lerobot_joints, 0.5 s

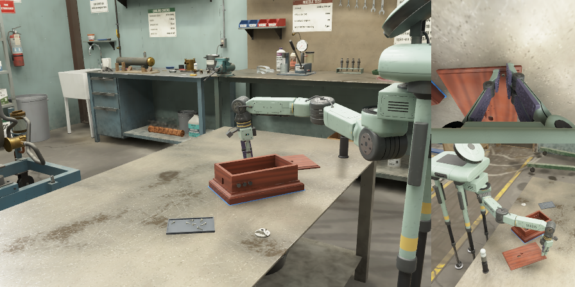R joints 45 97 -97 53 -84 94 -35, 845 -235 790, -9 -8 -99, 67 -74 0, 12. Torso joints 581. Base. Camera -55 1309 1359, 55 -79 -27, -82 -57 -3
{"j1.pos": 44.7, "j2.pos": 96.8, "j3.pos": -97.0, "j4.pos": 52.5, "j5.pos": -84.2, "j6.pos": 94.2, "j7.pos": -35.1, "grip.pos": 10, "t1.pos": 581.2, "forward.pos": 0.0, "left.pos": 0.0, "turn_left.pos": 0.0}

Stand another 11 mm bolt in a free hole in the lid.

{"j1.pos": 45.1, "j2.pos": 98.4, "j3.pos": -96.0, "j4.pos": 54.1, "j5.pos": -83.3, "j6.pos": 95.6, "j7.pos": -37.5, "grip.pos": 10, "t1.pos": 581.3, "forward.pos": 0.0, "left.pos": 0.0, "turn_left.pos": 0.0}
